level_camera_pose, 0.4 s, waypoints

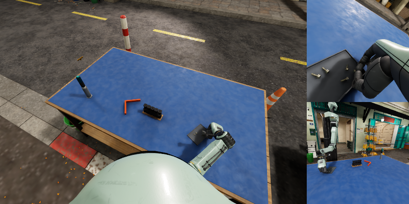R 387 888 394, -13 99 7, 46 0 89, 0, tips 22 48 128, 25 64 130, 8 54 76, -13 52 67. Base. Camera 890, 0 79 61, 100 0 0
R597722349487599507546500589000t500500500i500500500m500500500r500500500 B500500500

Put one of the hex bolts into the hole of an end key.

R597719348487599507545500589000t500505498i501495497
